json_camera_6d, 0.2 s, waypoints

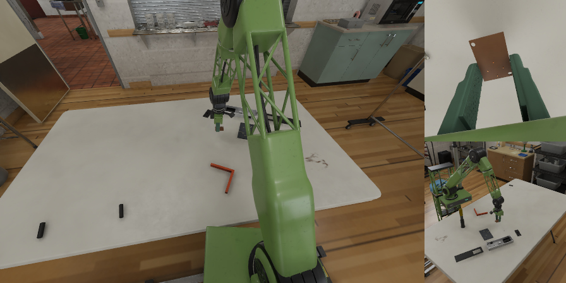R 34 -79 1000, 0 66 75, 0 75 -66, 35. Base. Head 2 48. Camera 747, 0 -67 -74
{"arm": {"position": [0.034, -0.079, 1.000], "rotation": [1.000, 0.004, 0.001, -0.003, 0.748, -0.663], "gripper": 0.035}, "base": [0.000, 0.000, 0.000], "head": [0.034, 0.836]}

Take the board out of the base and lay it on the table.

{"arm": {"position": [0.035, -0.075, 1.007], "rotation": [1.000, 0.004, 0.001, -0.003, 0.748, -0.663], "gripper": 0.029}, "base": [0.000, 0.000, 0.000], "head": [0.034, 0.836]}
